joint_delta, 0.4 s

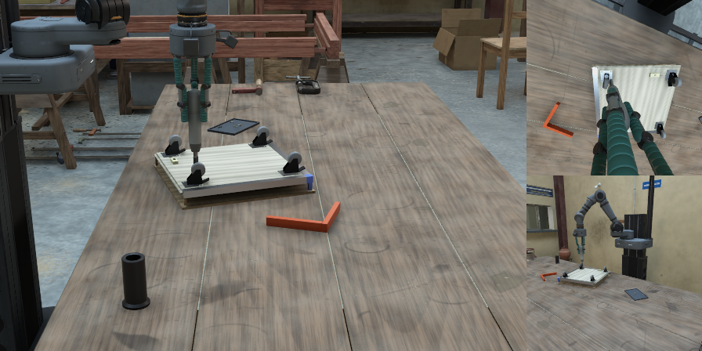R joints 2 41 22 119 -13 45 65, 446 -215 200, -1 1 -100, -87 49 2, 33. Torso joints 787. Base. Camera 585 -1926 649, 1 94 -33, 100 -1 -1

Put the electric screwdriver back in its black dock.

R510485448473473592479486 B500500500
